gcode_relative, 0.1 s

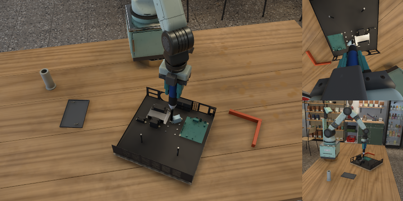R 449 -7 205, -1 0 -100, -53 -85 1, 32. Camera 1050 -164 892, -64 8 -76, 15 99 -2

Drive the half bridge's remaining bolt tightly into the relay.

G91 G1 X0.0 Y1.6 Z0.5 A0.0 B0.0 C0.0 S0.9
